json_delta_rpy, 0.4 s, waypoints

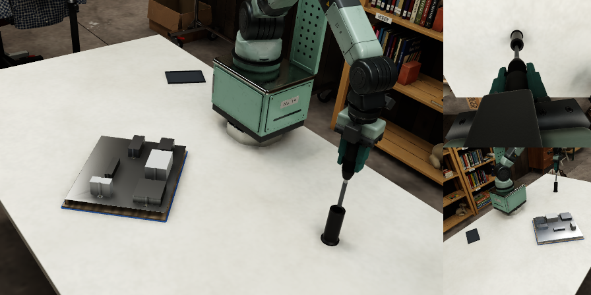R 177 500 1011, -2 0 -100, 19 -98 0, 33. Camera 1040 1033 1687, -54 -62 -57, -78 62 7

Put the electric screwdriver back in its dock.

{"arm": {"position": {"x": -0.9, "y": 0.1, "z": -52.3}, "rotation": {"roll": -0.1, "pitch": 0.0, "yaw": 0.0}, "grip": 0.00}}
